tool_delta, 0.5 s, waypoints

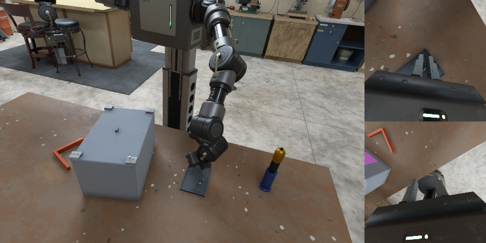R -567 394 1005, 13 97 -20, -73 23 64, 39. L 86 645 605, -20 87 46, 92 0 39, 12. Base. Camera 678, 3 58 81, 100 -5 0

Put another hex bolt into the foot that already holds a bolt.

R500500500 L492498513497500505500 B500500500
